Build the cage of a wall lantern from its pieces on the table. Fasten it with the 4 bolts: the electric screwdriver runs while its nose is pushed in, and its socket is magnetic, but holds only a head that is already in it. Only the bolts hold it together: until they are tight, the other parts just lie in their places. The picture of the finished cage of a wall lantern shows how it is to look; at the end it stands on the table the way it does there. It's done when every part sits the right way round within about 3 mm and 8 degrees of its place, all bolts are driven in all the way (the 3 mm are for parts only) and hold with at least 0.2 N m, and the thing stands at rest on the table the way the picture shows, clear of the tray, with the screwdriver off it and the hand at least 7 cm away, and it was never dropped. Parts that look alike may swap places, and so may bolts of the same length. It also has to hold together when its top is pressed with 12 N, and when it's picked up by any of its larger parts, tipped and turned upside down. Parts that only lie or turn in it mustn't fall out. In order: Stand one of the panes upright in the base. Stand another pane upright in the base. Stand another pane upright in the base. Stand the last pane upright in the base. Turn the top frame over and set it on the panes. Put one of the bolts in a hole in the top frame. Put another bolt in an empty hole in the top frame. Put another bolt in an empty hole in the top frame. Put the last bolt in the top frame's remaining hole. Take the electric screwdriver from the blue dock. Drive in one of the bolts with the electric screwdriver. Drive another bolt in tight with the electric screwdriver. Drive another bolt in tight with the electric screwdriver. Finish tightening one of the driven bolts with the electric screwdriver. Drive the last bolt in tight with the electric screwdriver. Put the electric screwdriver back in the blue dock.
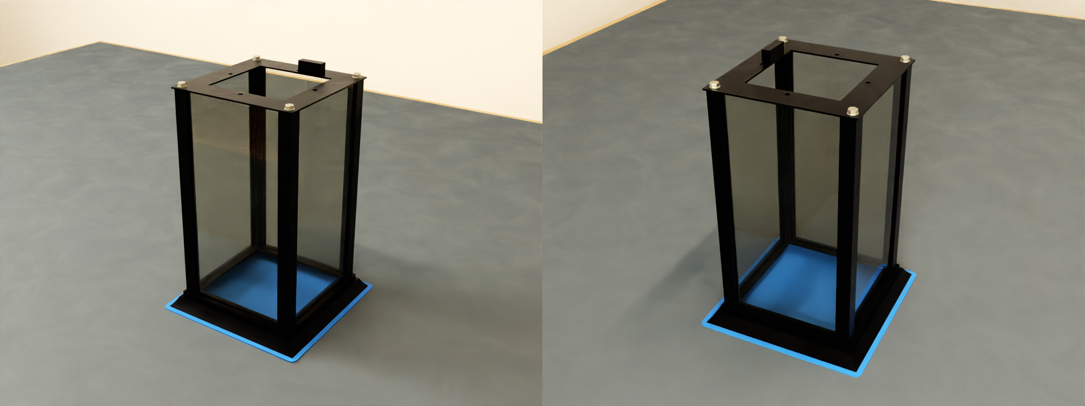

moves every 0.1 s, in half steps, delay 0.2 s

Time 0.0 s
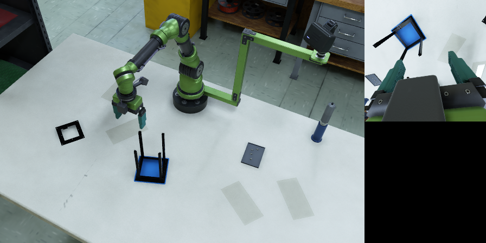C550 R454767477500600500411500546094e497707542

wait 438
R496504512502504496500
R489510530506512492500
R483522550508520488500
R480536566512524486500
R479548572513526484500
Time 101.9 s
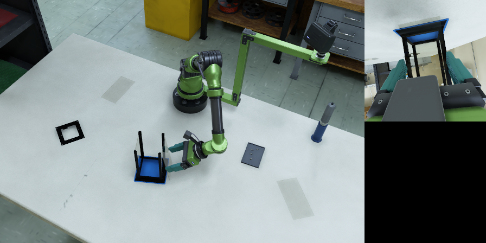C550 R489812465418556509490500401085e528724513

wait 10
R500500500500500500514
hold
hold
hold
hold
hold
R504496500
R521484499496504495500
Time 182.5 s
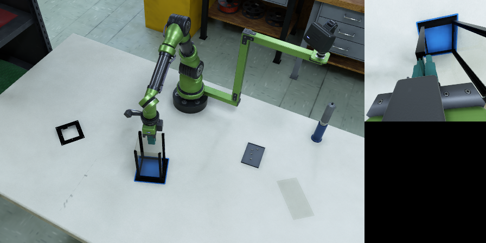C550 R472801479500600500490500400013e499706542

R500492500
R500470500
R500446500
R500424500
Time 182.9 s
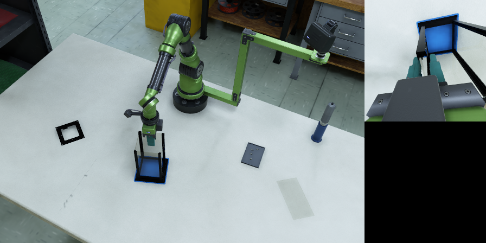C550 R472800479500600500490500400022e499706542

R511416497500502500500
R540432487498510499500
R571458476494518499500
R589482471492522498500
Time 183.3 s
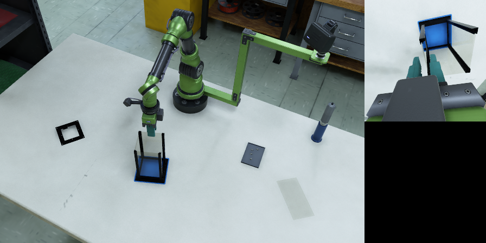C550 R474783478500600499489499401022e502704547

R595498472493524496540
R593506472493524496540
R592510469493524496540
R593510467491524495540
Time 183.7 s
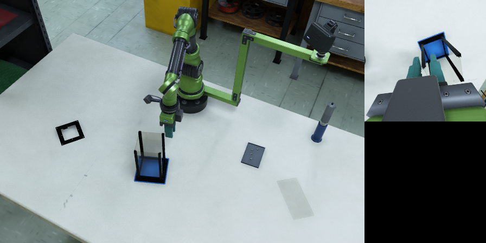C550 R494780472501600494472494404022e506703549

R593510467491524495540
R595512468491524495540
R593516467492524494532
R594520470492524494500
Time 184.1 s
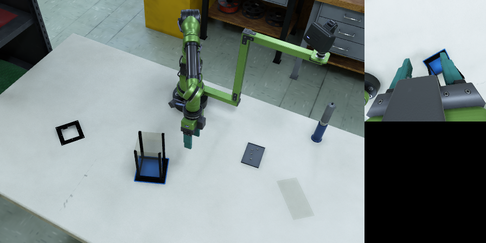C550 R514782465502599488455490411062e509704547

R593524472492524494500
R591526468492522494500
R587528466493522492500
R587528471493524492500
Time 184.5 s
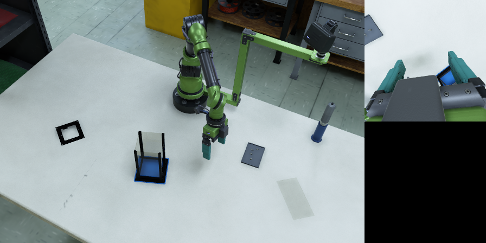C550 R533786459503598482441487420094e512706540

R588528473493524492500
R588528473493522492500
R588528473493522492500
R588532473493522492500
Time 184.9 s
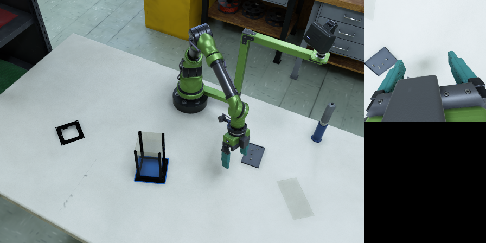C550 R552792452504597477427487433094e518710531

R588536473493520492500
R591536477493520492500
R592536478492522489500
R593536476492522489500
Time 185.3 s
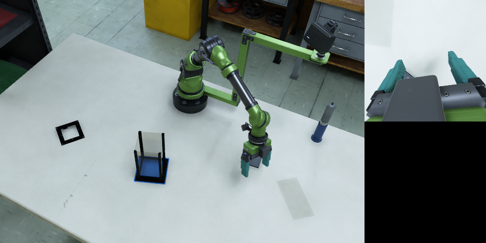C550 R574801445505595470415489448094e529717522

R592536475494520490500e550554467
R585536479494518490500e537558463
R581536479494520490500e533562463
R582540477494520490500e536572465
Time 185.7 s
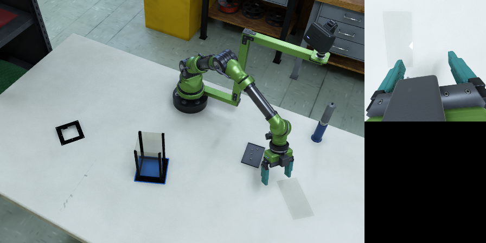C550 R595809440507593465408493463094e541727516

R574546475494518490500e539580468
R556552479496514491500e529574474
R537554485496508494500
R518546491e506542485
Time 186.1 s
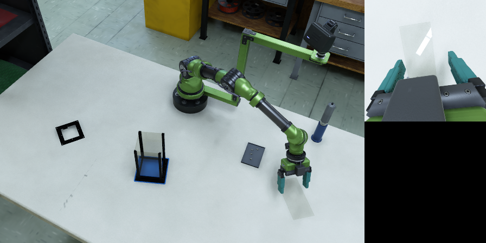C550 R612818435508591460403498476094e550744508

R504534497
R498518499
hold
hold
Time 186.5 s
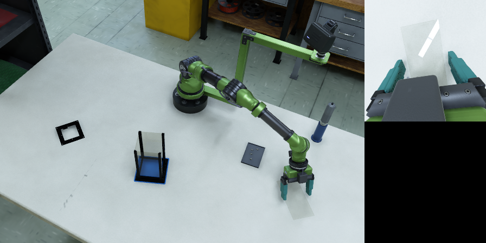C550 R615828434509591459402500479094e552754504

hold
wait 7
R500504500
R502510501
R502516501
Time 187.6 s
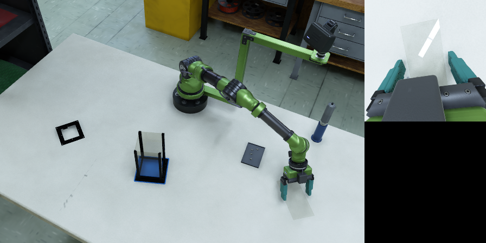C550 R615828434509591459402500478094e552754504

R502514501
R500510500
R500508500
R498506499
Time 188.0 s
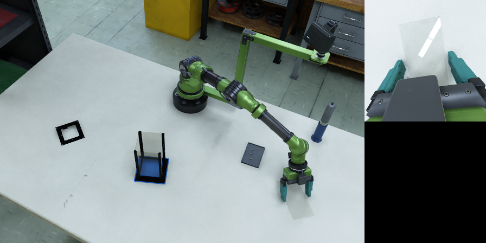C550 R616830434509591459402500478094e553755504

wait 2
R500504500500500500460
R500504500500500500460
R500504500500500500460
hold
